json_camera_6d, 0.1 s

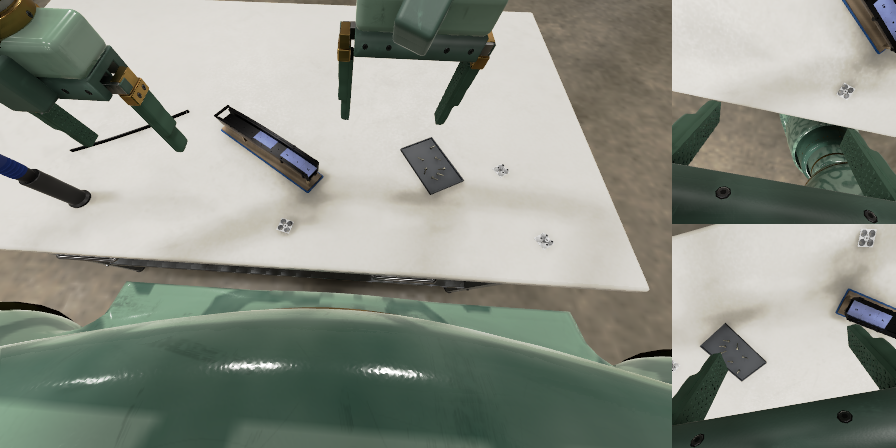R 73 -144 281, 0 36 93, -100 -6 2, 110. L -260 -109 281, 0 36 93, 100 7 -2, 110. Base. Camera 482, 0 -36 -93
{"right": {"position": [0.073, -0.144, 0.281], "rotation": [-0.067, 0.929, -0.364, -0.998, -0.063, 0.022], "gripper": 0.110}, "left": {"position": [-0.260, -0.109, 0.281], "rotation": [0.069, -0.930, 0.360, 0.998, 0.065, -0.023], "gripper": 0.110}, "base": [0.000, 0.000, 0.000]}

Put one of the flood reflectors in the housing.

{"right": {"position": [0.073, -0.144, 0.281], "rotation": [-0.067, 0.929, -0.364, -0.998, -0.063, 0.021], "gripper": 0.110}, "left": {"position": [-0.252, -0.105, 0.291], "rotation": [0.169, -0.919, 0.357, 0.986, 0.158, -0.059], "gripper": 0.101}, "base": [0.000, 0.000, 0.000]}
